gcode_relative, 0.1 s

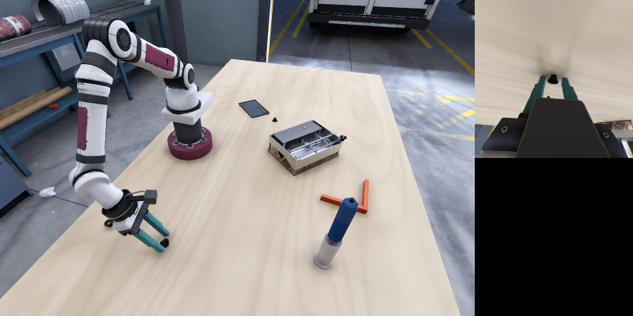R 114 -402 21, 39 10 -91, -22 97 1, 33. Camera 400 -648 591, -23 71 -66, 95 30 0

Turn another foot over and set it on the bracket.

G91 G1 X1.6 Y-0.6 Z0.0 A-0.8 B3.9 C-0.3 S33.2
